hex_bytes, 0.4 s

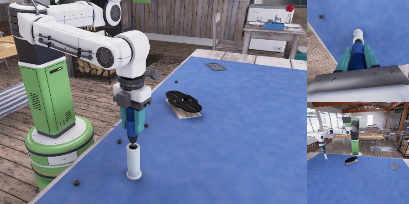R -57 373 579, -1 100 -1, 84 0 -54, 34. Base. Camera 557, 0 46 89, 100 0 0

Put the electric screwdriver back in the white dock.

801809917800800800FF8800800800
